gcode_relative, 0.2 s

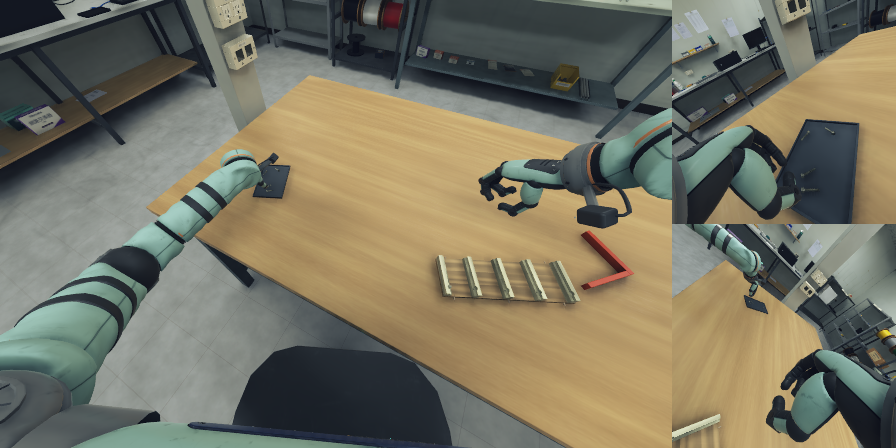R 420 -252 251, 0 0 -100, 82 57 0, 4, tips 15 28 91, 15 52 92, 5 36 63. L 642 282 36, 25 -24 -94, -61 -79 4, 4, tips 15 -28 90, 15 -51 91, 6 -37 62. Base. Head 4 48. Camera 145 5 578, 55 5 -83, 7 -100 -1

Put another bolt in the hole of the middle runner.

T1 G91 G1 X0.1 Y-0.6 Z0.5 A0.0 B0.0 C0.0 S4.0
T2 G91 G1 X0.1 Y-0.3 Z0.2
